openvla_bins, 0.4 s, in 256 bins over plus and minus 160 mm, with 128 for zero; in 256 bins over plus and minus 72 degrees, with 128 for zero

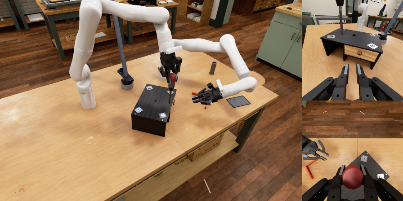R 111 -118 1011, 22 91 35, -83 36 -42, 35. L 280 -7 1181, -93 27 26, -2 -72 69, 18. Camera 932, 2 -75 -66

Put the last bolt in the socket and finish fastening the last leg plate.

107 158 109 127 128 128 77 189 99 120 156 138 84 33
